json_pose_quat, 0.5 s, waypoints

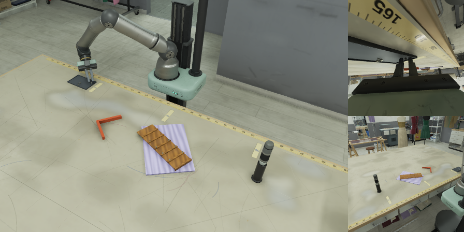R 329 -372 19, 49 59 -64, -76 64 1, 12. Base. Camera 1447 736 1030, -69 -33 -65, -47 88 5
{"arm": {"position": [0.329, -0.372, 0.019], "rotation": [0.382, -0.380, 0.822, 0.183], "gripper": 0.012}, "base": [0.000, 0.000, 0.000]}

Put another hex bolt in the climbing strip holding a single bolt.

{"arm": {"position": [0.330, -0.371, 0.018], "rotation": [0.383, -0.380, 0.822, 0.182], "gripper": 0.000}}
